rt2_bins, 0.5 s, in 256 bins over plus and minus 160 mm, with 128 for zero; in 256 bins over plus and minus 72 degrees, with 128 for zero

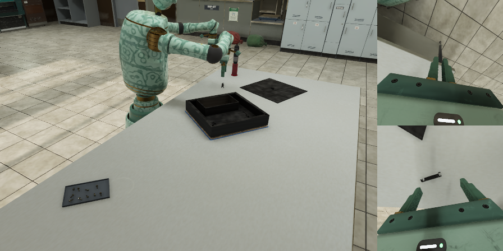R 513 -117 866, 0 -1 -100, -35 -94 1, 94. L 526 325 872, 0 0 -100, 42 91 0, 10. Base. Camera 85 -1697 1407, 11 86 -50, 99 -13 0

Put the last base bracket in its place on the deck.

0 126 156 107 128 128 135 27 128 128 128 128 128 128 232 128 128 128
